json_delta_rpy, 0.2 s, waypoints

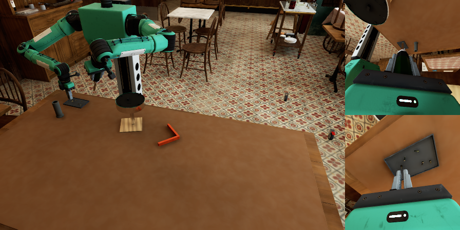R 403 -184 44, 0 -1 -100, 31 95 -1, 8. L 634 239 372, -35 -50 -79, 82 -58 0, 33. Base. Camera 1484 879 864, -78 -23 -59, -29 96 0

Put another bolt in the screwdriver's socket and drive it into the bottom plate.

{"right": {"position": {"x": 0.6, "y": -1.9, "z": -28.0}, "rotation": {"roll": 0.1, "pitch": -0.1, "yaw": 0.3}, "grip": 0.08}, "left": {"position": {"x": 0.0, "y": -0.1, "z": 0.0}, "rotation": {"roll": 0.2, "pitch": -0.1, "yaw": -0.1}, "grip": 0.00}, "base": {"forward": 0.1, "left": -0.5, "turn_left": 0.0}}
